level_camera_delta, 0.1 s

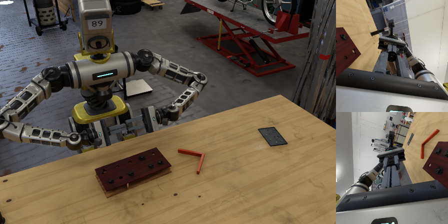R -188 799 1099, 89 0 46, 23 87 -44, 2. L -163 797 1111, -89 1 -45, -23 -86 45, 23. Base. Camera 1794, 0 55 84, 100 0 0

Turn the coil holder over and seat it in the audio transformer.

R500500500500500500498 L500500500500500499485 B500500500
